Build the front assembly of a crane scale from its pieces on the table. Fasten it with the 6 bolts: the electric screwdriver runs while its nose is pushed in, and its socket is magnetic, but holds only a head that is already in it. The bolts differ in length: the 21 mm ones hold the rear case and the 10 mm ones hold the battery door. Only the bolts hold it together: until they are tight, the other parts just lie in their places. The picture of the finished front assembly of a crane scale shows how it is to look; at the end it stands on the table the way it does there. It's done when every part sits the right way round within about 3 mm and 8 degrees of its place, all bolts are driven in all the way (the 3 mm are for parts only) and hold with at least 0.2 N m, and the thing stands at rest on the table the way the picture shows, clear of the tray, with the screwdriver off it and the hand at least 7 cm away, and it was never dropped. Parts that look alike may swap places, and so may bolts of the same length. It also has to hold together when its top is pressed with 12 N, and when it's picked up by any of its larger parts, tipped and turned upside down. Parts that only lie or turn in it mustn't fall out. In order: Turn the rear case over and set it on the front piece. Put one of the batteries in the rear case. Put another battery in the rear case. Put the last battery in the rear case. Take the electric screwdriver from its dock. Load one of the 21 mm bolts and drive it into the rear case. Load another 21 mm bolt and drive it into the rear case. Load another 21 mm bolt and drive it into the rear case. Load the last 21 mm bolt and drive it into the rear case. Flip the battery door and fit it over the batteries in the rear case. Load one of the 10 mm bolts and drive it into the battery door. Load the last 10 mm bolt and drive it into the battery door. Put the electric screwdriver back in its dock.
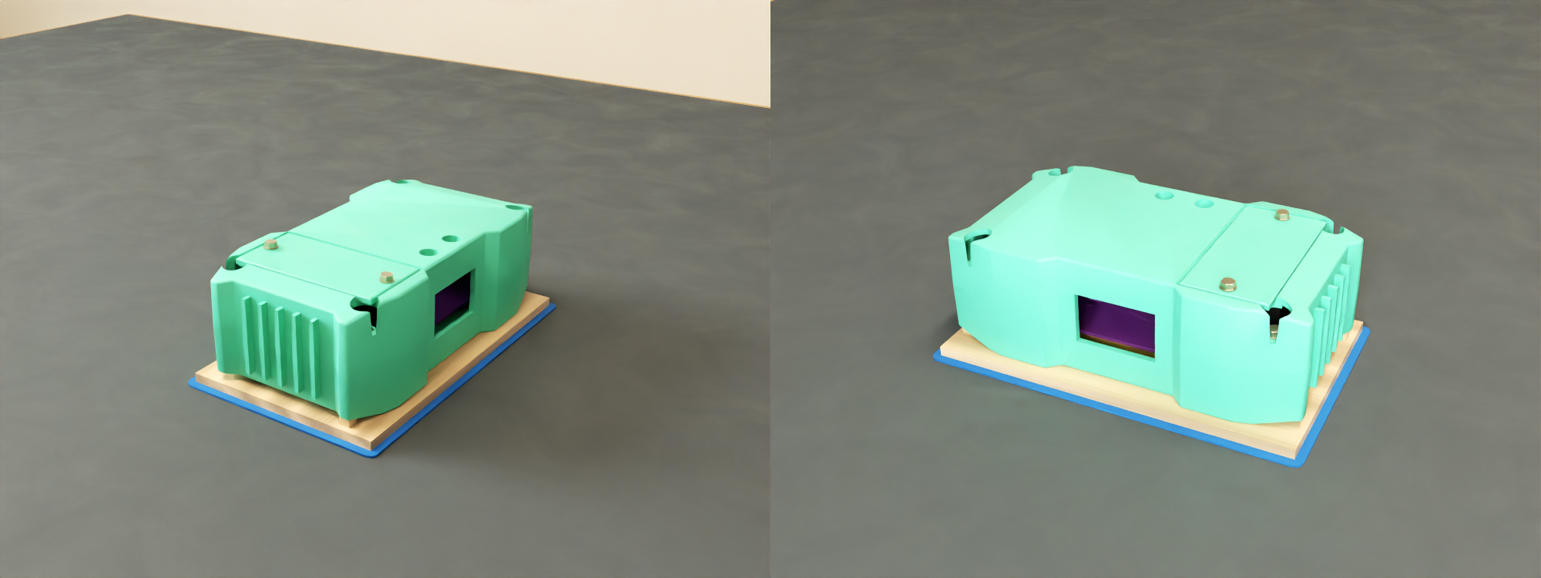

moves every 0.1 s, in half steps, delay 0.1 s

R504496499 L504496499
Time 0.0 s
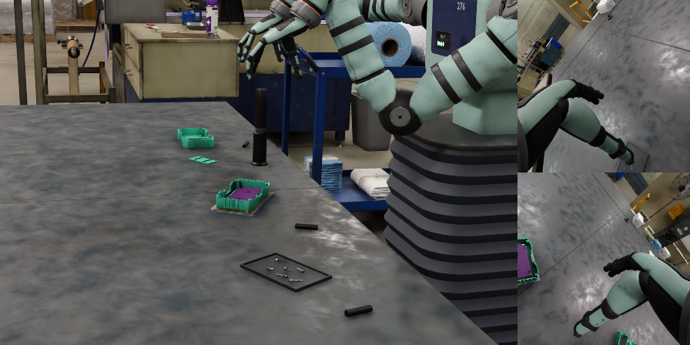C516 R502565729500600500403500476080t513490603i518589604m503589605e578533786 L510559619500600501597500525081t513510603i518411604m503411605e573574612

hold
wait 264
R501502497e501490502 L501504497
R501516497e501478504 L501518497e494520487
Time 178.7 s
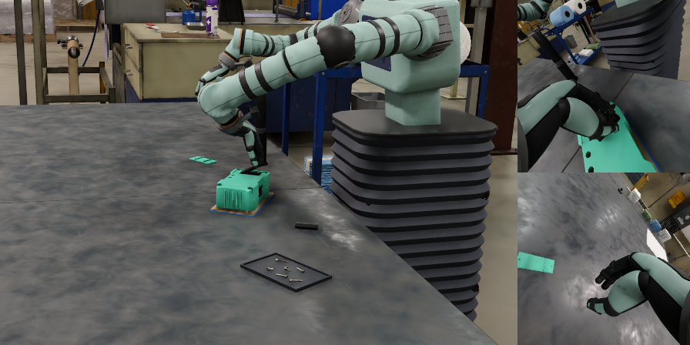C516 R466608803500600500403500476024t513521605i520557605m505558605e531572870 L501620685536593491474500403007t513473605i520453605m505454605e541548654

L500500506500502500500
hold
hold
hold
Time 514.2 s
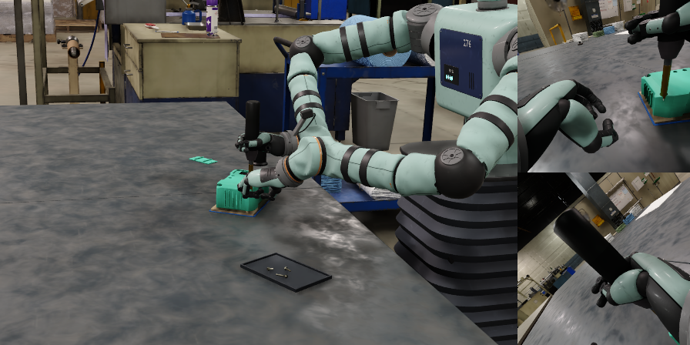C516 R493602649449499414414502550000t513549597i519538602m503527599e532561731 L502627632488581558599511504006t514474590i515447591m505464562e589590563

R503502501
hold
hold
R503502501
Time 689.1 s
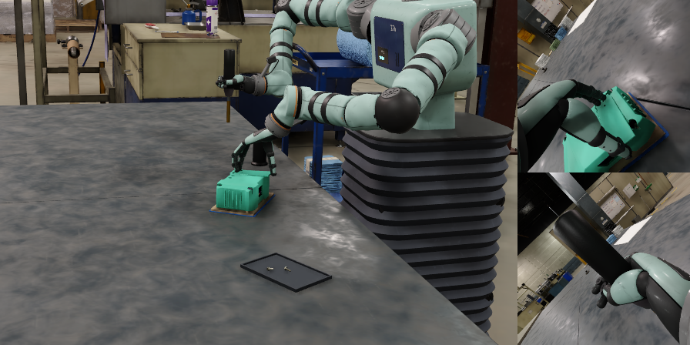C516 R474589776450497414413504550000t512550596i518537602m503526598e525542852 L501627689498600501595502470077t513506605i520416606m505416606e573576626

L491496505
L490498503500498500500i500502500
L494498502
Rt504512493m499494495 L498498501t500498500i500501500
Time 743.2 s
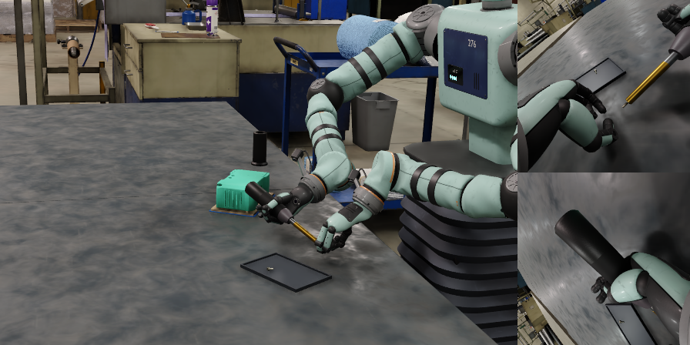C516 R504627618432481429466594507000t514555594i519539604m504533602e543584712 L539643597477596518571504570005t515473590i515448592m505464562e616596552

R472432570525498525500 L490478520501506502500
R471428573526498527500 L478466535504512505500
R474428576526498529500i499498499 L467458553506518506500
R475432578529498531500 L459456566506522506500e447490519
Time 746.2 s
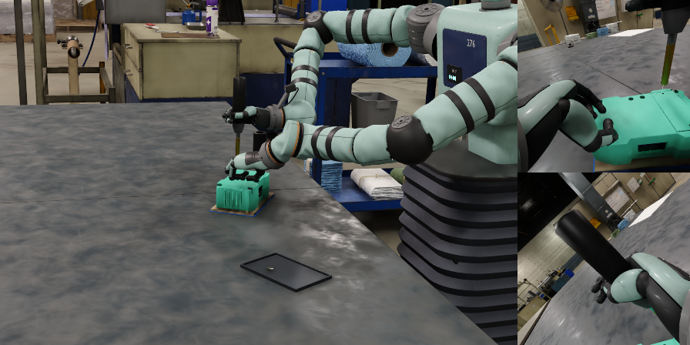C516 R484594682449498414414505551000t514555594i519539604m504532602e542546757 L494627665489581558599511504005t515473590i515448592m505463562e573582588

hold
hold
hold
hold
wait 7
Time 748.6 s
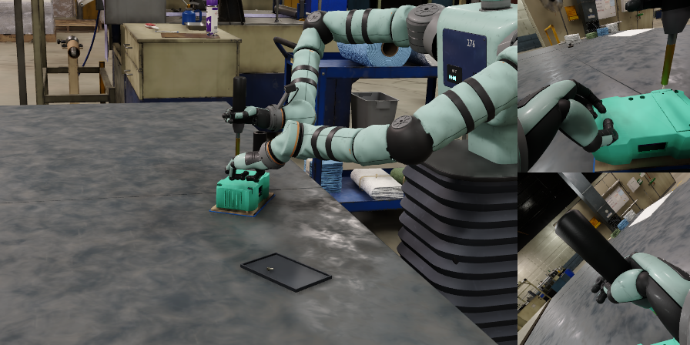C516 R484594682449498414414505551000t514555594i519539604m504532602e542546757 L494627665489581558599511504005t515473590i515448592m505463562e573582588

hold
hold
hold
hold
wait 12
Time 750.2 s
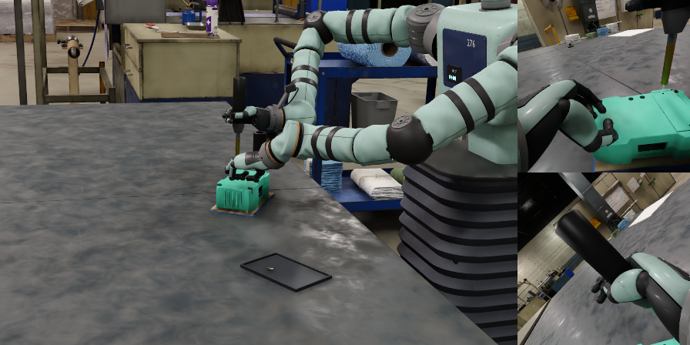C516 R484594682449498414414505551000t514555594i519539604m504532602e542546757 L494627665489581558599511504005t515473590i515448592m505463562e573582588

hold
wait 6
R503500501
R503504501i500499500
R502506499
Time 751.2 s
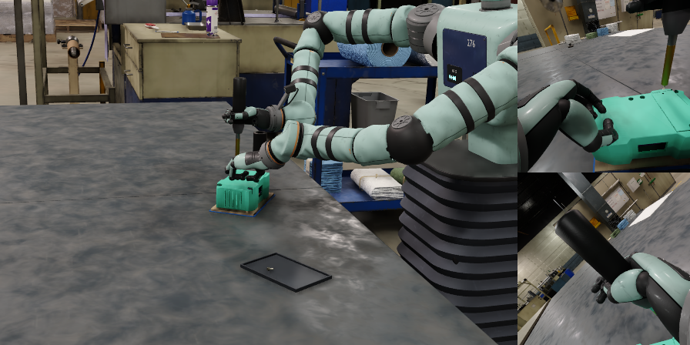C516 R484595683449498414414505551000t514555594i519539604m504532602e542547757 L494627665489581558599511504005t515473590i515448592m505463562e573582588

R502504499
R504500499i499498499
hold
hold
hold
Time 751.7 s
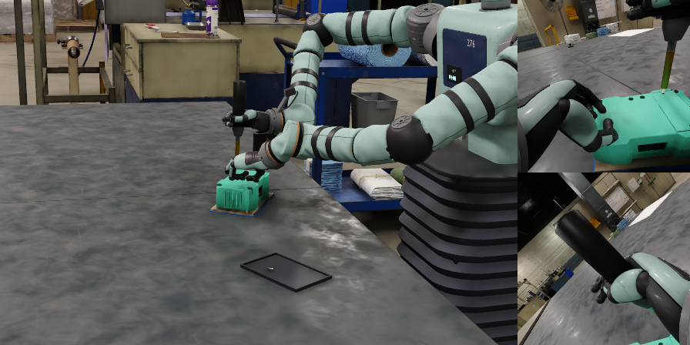C516 R484596683449498414414505551000t514554594i519539604m504532602e542548757 L494627665489581558599511504005t515473590i515448592m505463562e573582588

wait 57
R502498499
R501502497
R503504497
hold
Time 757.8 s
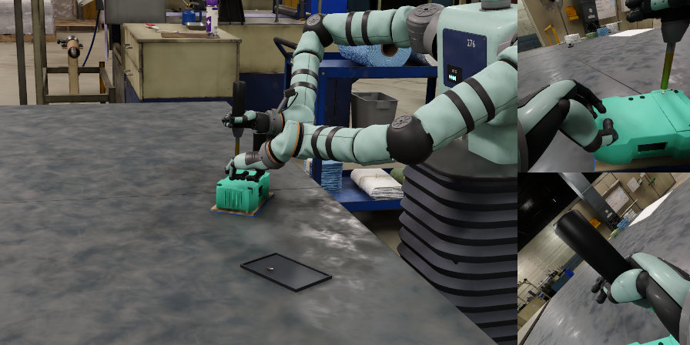C516 R484597683449498414414504551000t514554594i519539604m504532602e542548757 L494627665489581558599511504005t515473590i515448592m505463562e573582588

hold
hold
hold
hold
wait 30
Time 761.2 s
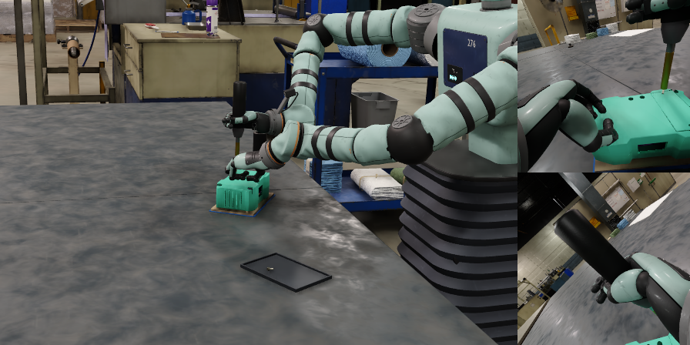C516 R484597683449499414414504551000t514554594i519539604m504532602e542548757 L494627665489581558599511504005t515473590i515448592m505463562e573582588

hold
hold
hold
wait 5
R504496499
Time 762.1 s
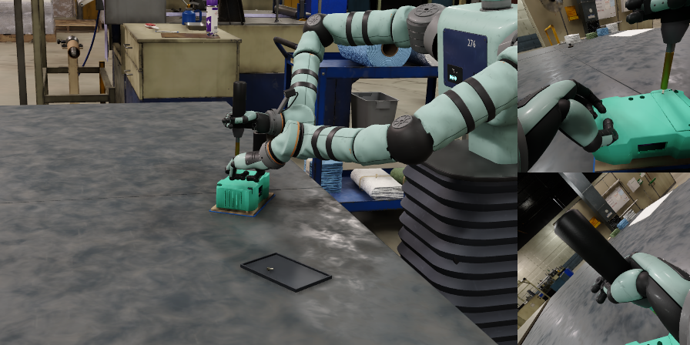C516 R484597683449499414414504551000t514554594i519539604m504532602e542548757 L494627665489581558599511504005t515473590i515448592m505463562e573582588

R504492499
R504492499
R504492499
L504496499
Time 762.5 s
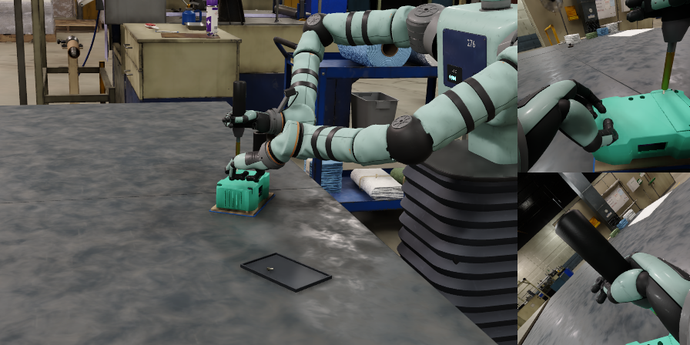C516 R484596683449499414414505551000t514554594i519539604m504532602e542548757 L494627665489581558599511504005t515473590i515448592m505463562e573582588

hold
hold
hold
R504500499
R504502499
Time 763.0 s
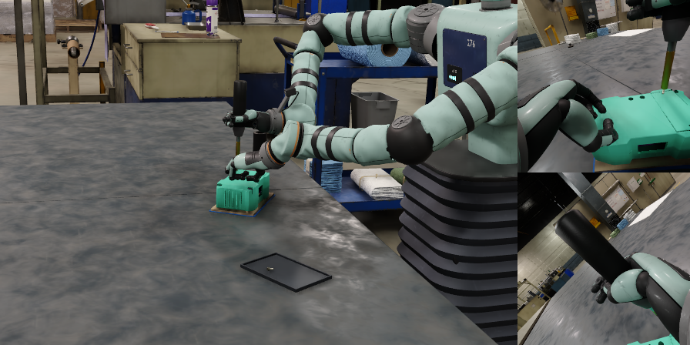C516 R484596683449498414414505551000t514554594i519539604m504532602e542548757 L494627665489581558599511504005t515473590i515448592m505463562e573582588

R504500499
hold
hold
hold
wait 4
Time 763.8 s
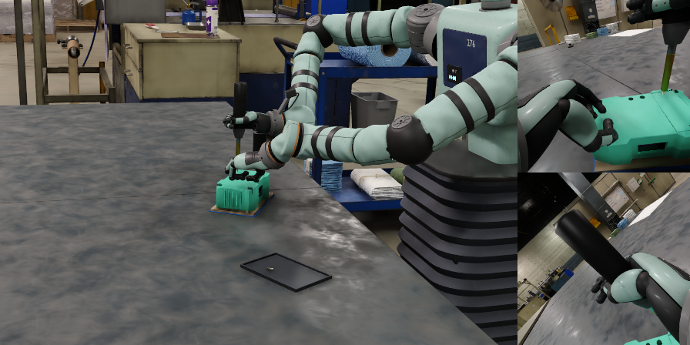C516 R485597683449498414414505551000t514554594i519539604m504532602e542549757 L494627665489581558599511504005t515473590i515448592m505463562e573582588

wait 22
R501498497t501502499i498495497m500500501
R501500497t503512490i497488493m499494496
R504500499t504515487i496487493m498492494
R504500499i498490495m498492494
R502500499t504512490i498492496m499495497
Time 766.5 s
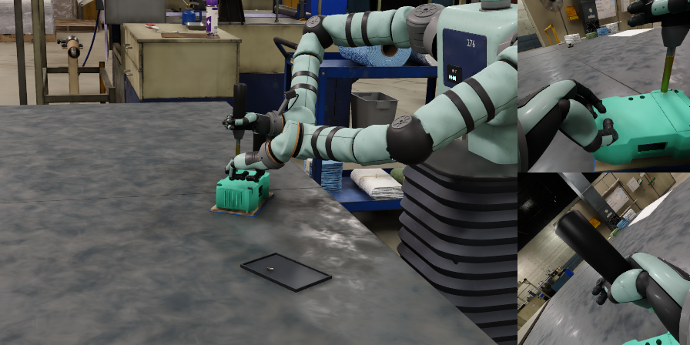C516 R485598683449498414414505551000t514557592i517536601m504530601e542549757 L494627665489581558599511504005t515473590i515448592m505463562e573582588

R502502499t504512490m499497498
hold
hold
R502500499
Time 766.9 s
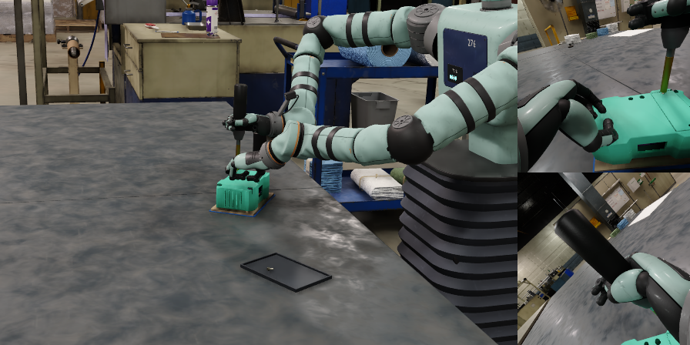C516 R485598682449499414414504551000t514557591i518536602m504529600e542550756 L494627665489581558599511504005t515473590i515448592m505463562e573582588

R502502499m500497498
hold
Rt504513489
hold
Ri497491495m499497499
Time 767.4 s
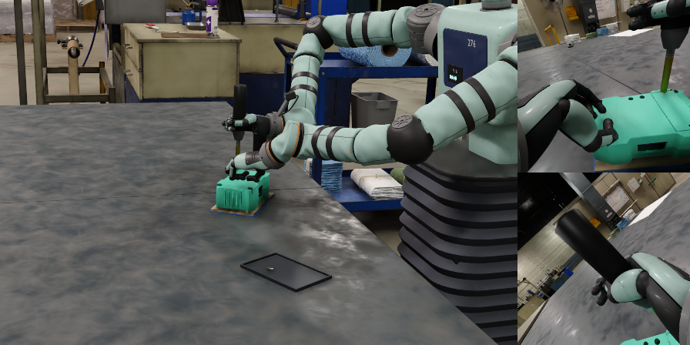C516 R484599682449499414414504551000t514558591i518536602m504529600e542550756 L494627665489581558599511504005t515473590i515448592m505463562e573582588

hold
R503502501
hold
R504500499
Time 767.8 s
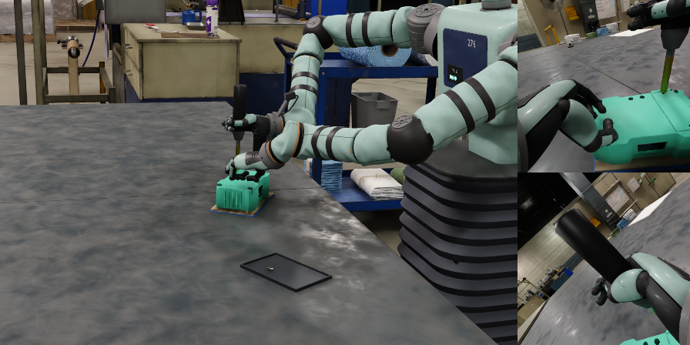C516 R484599683449499414414504551000t515558591i518536602m504530601e542550756 L494627665489581558599511504005t515473590i515448592m505463562e573582588

hold
hold
Ri497492495
hold
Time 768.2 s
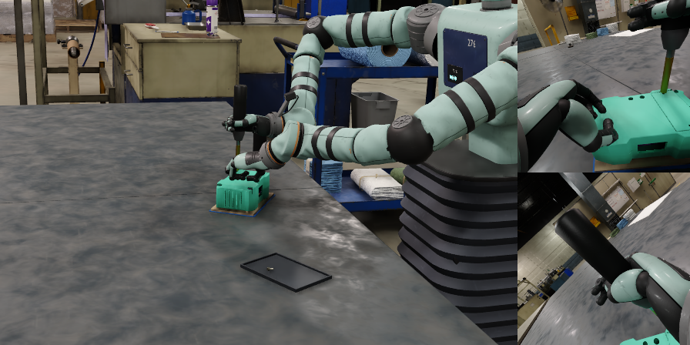C516 R484599683449499414414504551000t515558591i518536602m504530601e542550756 L494627665489581558599511504005t515473590i515448592m505463562e573582588

R502502499
Ri498493497
Rt503512489i498494497
Ri498492496
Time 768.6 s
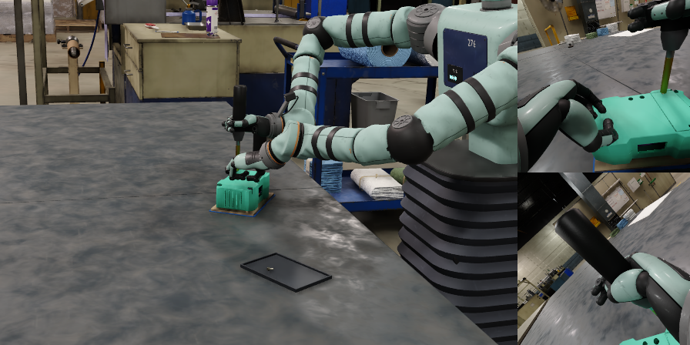C516 R484599683449499414414504551000t515558591i518535601m504530601e542550756 L494627665489581558599511504005t515473590i515448592m505463562e573582588

Ri498491495
R504502499t504512490
hold
hold
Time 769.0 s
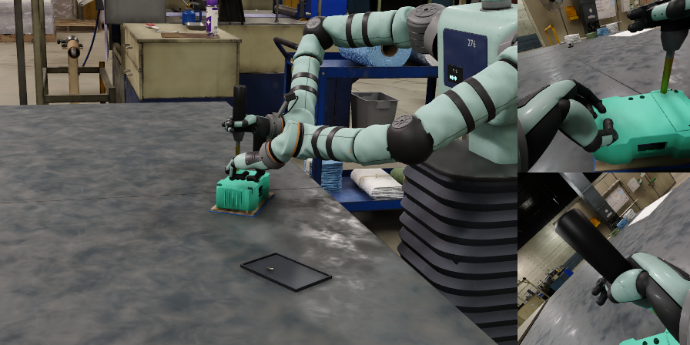C516 R484599682449499414414504551000t514558590i518536602m504530601e542550756 L494627665489581558599511504005t515473590i515448592m505463562e573582588

Rt503512490i498492496
hold
hold
R502500499
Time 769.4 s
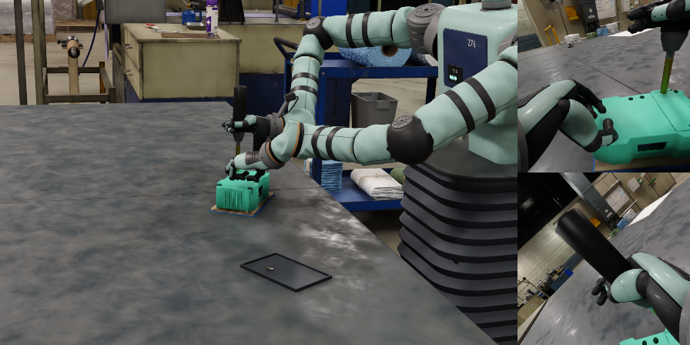C516 R484599682449499414414504551000t514558590i518536602m504530601e542550756 L494627665489581558599511504005t515473590i515448592m505463562e573582588

hold
hold
hold
R502502499
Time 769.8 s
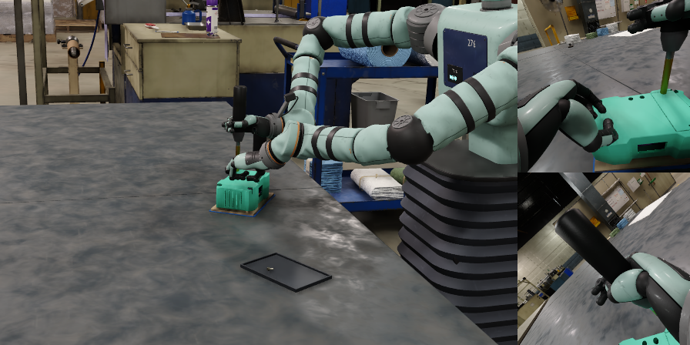C516 R484599682449499414414504551000t514558590i518536602m504530601e542550756 L494627665489581558599511504005t515473590i515448592m505463562e573582588

hold
hold
hold
hold
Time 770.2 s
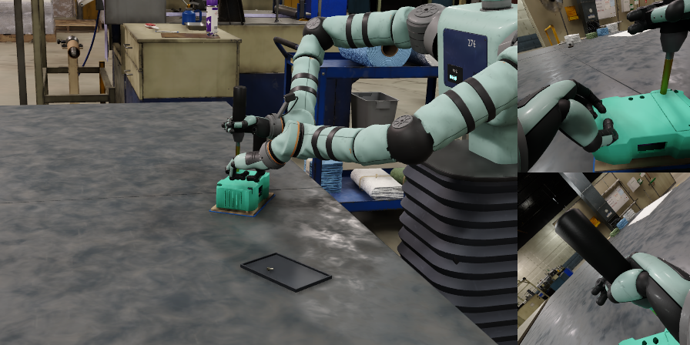C516 R484600682449499414414504551000t514558590i518536602m504530601e542550756 L494627665489581558599511504005t515473590i515448592m505463562e573582588

R504500499
hold
R504500501
Rm500497498
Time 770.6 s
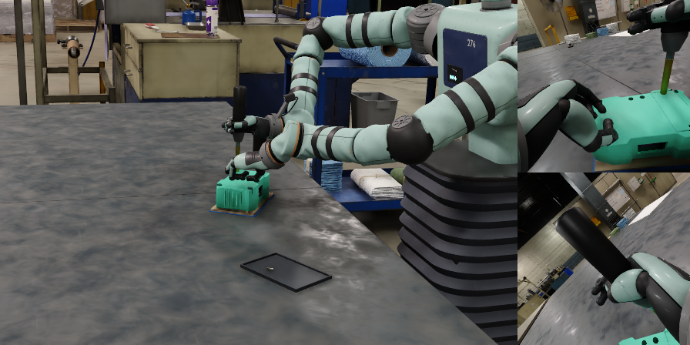C516 R484600682449499414414504551000t514558590i518536602m504530601e542550756 L494627665489581558599511504005t515473590i515448592m505463562e573582588

R504502499
hold
Rm499497498
hold
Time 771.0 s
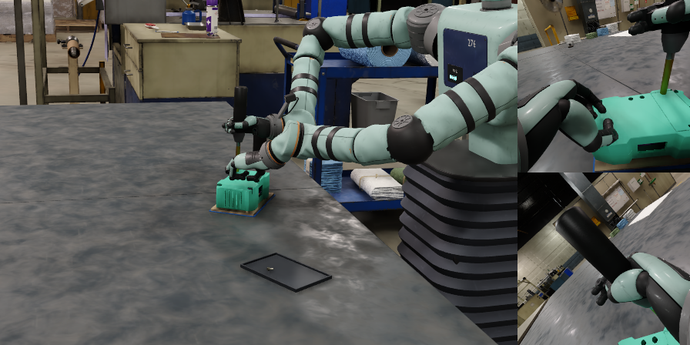C516 R485600683449499414414504551000t514559590i518536602m504529601e542551756 L494627665489581558599511504005t515473590i515448592m505463562e573582588

hold
Rm500498499
hold
hold
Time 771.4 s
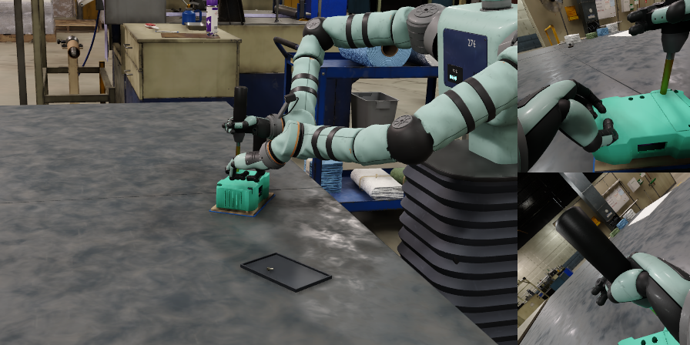C516 R485600683449499414414504551000t514559590i518536602m504529601e542551756 L494627665489581558599511504005t515473590i515448592m505463562e573582588

hold
Rm499497498
Ri497491495
hold
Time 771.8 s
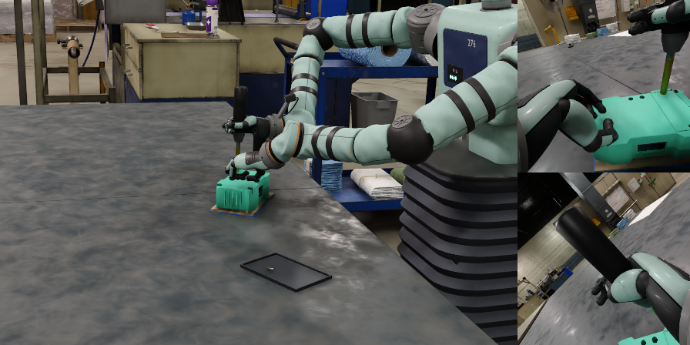C516 R485600683449499414414504551000t514559590i518536602m504530601e542551756 L494627665489581558599511504005t515473590i515448592m505463562e573582588

Rm500498499
Ri497492495
hold
hold
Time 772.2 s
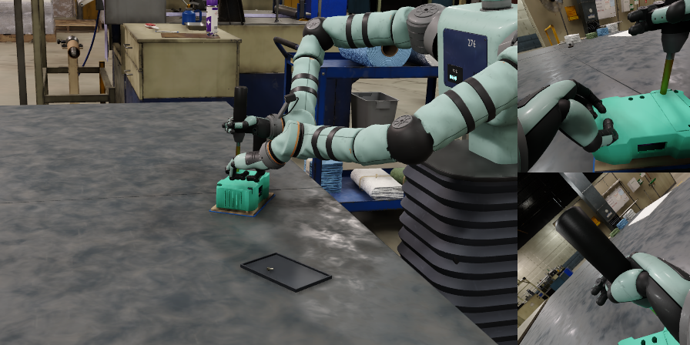C516 R485600683449499414414504551000t514559590i518535601m504530601e542551756 L494627665489581558599511504005t515473590i515448592m505463562e573582588

Ri498493496m499497498
Ri498494497
hold
Rm500498499
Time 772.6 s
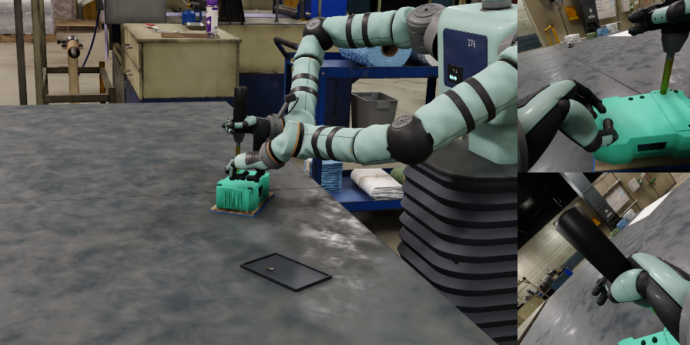C516 R485600683449499414414504551000t514559590i518535601m504529601e542551756 L494627665489581558599511504005t515473590i515448592m505463562e573582588

R502496499i498493496
R502490499
R504484499m499497498
R504476499i498494497
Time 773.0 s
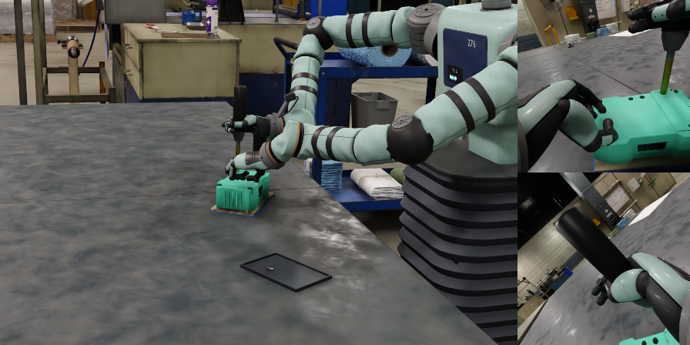C516 R484599683449499414414504551000t514559590i518535601m504530601e542550756 L494627665489581558599511504005t515473590i515448592m505463562e573582588

R503474497t503511491
Rm500498499
R504492499i497493497
hold
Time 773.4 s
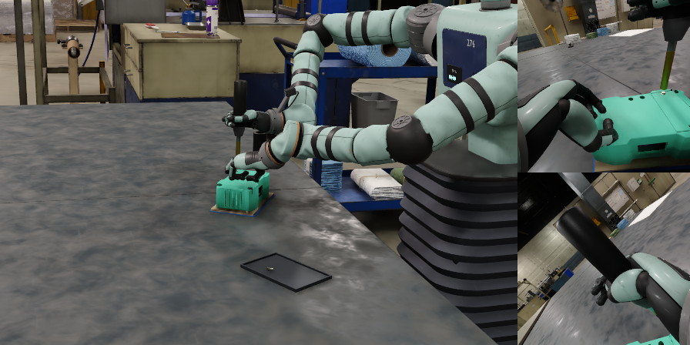C516 R485596682449498414414505551000t515559590i519535601m504529601e542548757 L494627665489581558599511504005t515473590i515448592m505463562e573582588

Ri497492496
Ri496491494m499497498
Ri497490494
Ri498492495
Ri498494497m500498499
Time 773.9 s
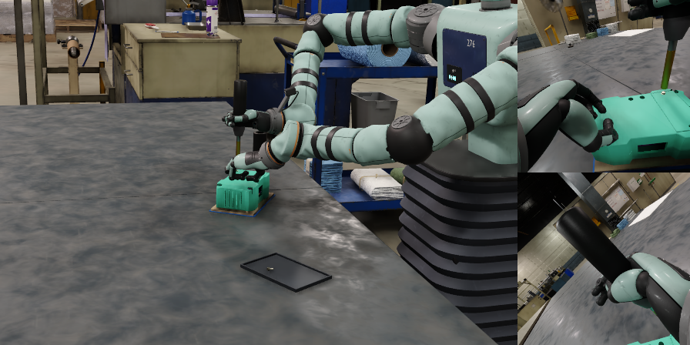C516 R484596683449498414414505551000t514559589i517535601m504529601e543548757 L494627665489581558599511504005t515473590i515448592m505463562e573582588

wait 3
Rm499497498
hold
Rt502510492
Rm500498499
hold
hold
Rm499497498
hold
hold
Rm500498499
Rm500499499
Rm500498499
hold
hold
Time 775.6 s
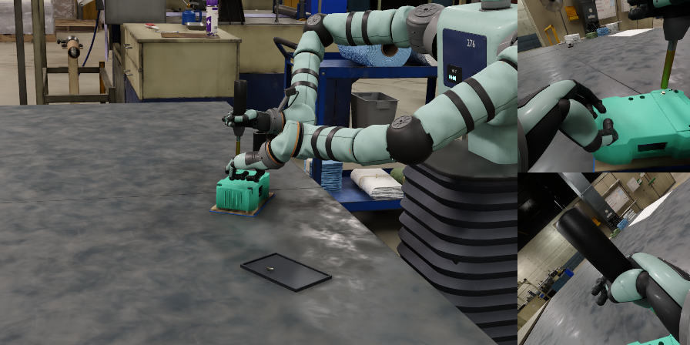C516 R484596683449498414414505551000t514560589i518535601m504529601e542548757 L494627665489581558599511504005t515473590i515448592m505463562e573582588

Ri497493496m499497498
hold
hold
Rm500498499
hold
hold
Rm499497498
Rt502509493
hold
Rm500498499
Rm500499499
Rm500498499
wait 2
Rm499497498
Rt501509493i498494497
hold
Rm500498499
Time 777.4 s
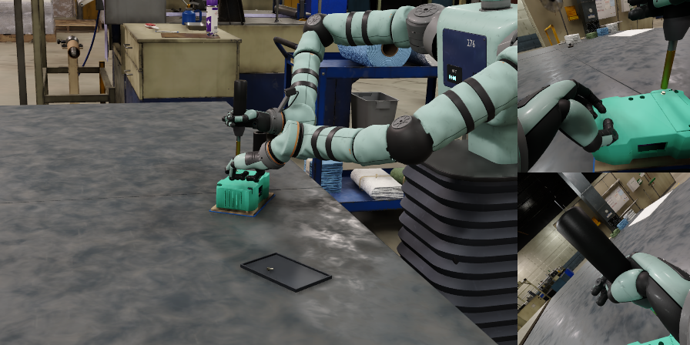C516 R484596683449498414414505551000t514560589i518535601m504529600e542548757 L494627665489581558599511504005t515473590i515448592m505463562e573582588

Rm500499499
hold
Rm499498499
Rt502509494
Ri499492496
Rm500499499
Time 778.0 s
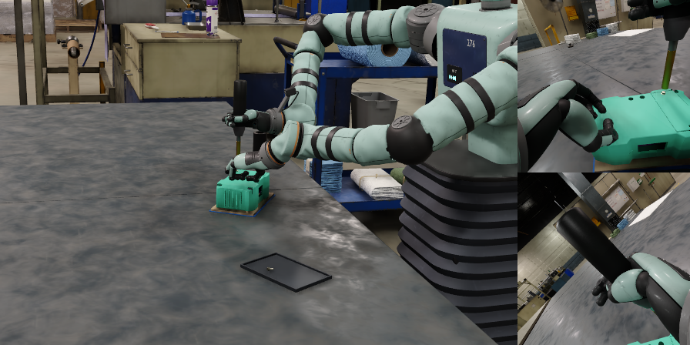C516 R484596683449498414414505551000t514559589i517535601m504529600e542548757 L494627665489581558599511504005t515473590i515448592m505463562e573582588

Rt502510493m500499500
hold
Rm500498499
Rm499497498
hold
hold
Rm500498499
Rm500499499
Rm500498499
hold
hold
Rm499497498
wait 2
Rm500498499
Rm500499499
hold
Rm499498499
hold
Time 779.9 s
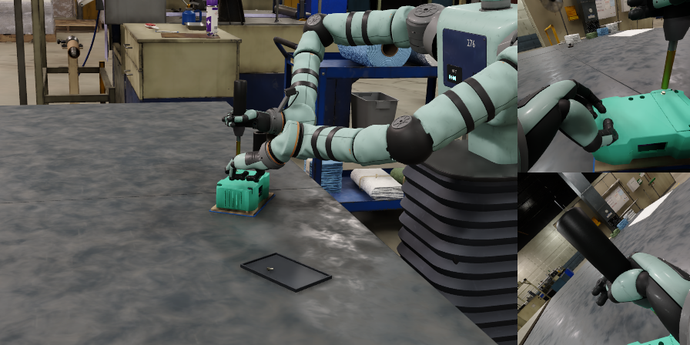C516 R484596683449498414414505551000t513559590i517536602m504529601e542548757 L494627665489581558599511504005t515473590i515448592m505463562e573582588

hold
Rm500499499
hold
hold
Rm500498499
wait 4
L504492494498496501500
L508486480497486499500
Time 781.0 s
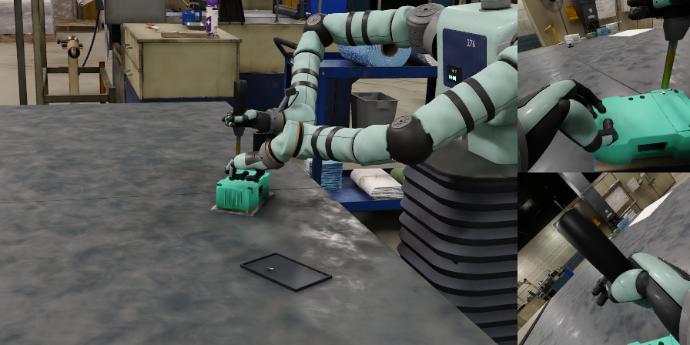C516 R484596683449498414414505551000t513559590i517536602m504529600e542548757 L494627665489581558599511504005t515473590i515448592m505463562e573582588

L513476464495474497500
L517468444492460496500e520522477
L523472427491448497500
L523484417490438495500
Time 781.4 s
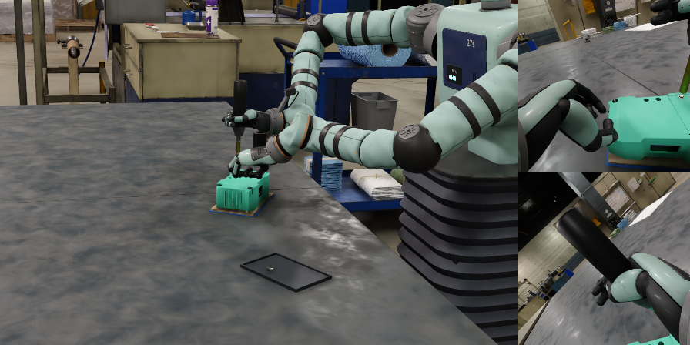C516 R484596683449498414414505551000t513559590i517536602m504529600e542548757 L496623658480583552597509523005t515473590i515448592m505463562e577586584

L524498412489434493500e530536507
L526512407489434491500
L526520405491432490500
L527522409492432488500e526536536
